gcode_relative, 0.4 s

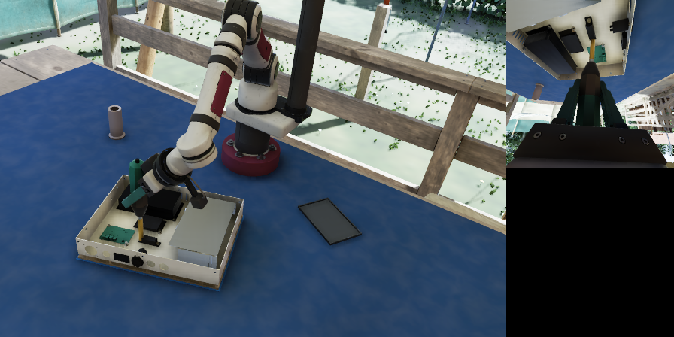R 447 -12 138, 2 -64 -77, 100 2 0, 34. Camera 969 546 768, -71 -39 -58, -54 84 9

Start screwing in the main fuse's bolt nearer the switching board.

G91 G1 X0.1 Y0.5 Z3.1 A0.0 B0.0 C0.0 S0.0
